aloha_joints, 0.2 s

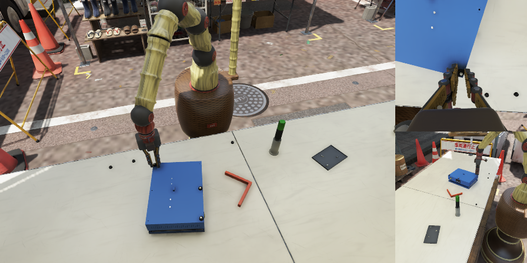R joints 36 24 25 89 0 41 -43, 512 -353 108, 1 0 -100, 12 -99 1, 14. Torso joints 176. Base. Camera 1221 -277 961, -70 13 -70, 22 98 -4
[0.631, 0.410, 0.440, 1.562, 0.006, 0.722, -0.757, 0.11, 0.176, 0.000, 0.000, 0.000]

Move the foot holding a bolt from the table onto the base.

[0.631, 0.413, 0.439, 1.559, 0.005, 0.724, -0.756, 0.09, 0.176, 0.000, 0.000, 0.000]
